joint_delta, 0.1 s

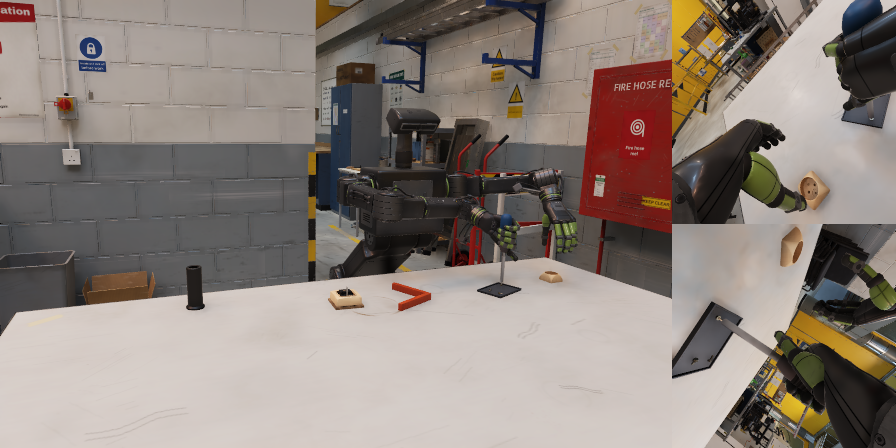R joints 89 5 -94 104 16 -87 6, 534 76 136, 86 -44 -27, 41 90 -16, 0, tips 67 96 79, 21 37 82, 5 29 70, -11 27 66, -27 39 74. L joints 100 67 -89 111 78 -66 32, 501 276 120, 0 1 -100, -97 26 0, 85, tips 15 3 125, 21 -97 125, 4 -97 125, -12 -98 122, -28 -97 106. Torso joints 251. Base. Camera 1661 -869 468, -92 34 -19, 34 94 1

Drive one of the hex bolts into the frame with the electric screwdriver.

R503500505500505499496500t498501501i500499495m500502495r500501495l500501498 L500500500500500500500501t500500500i500500500m500500500r500500500l500498500 B500500500
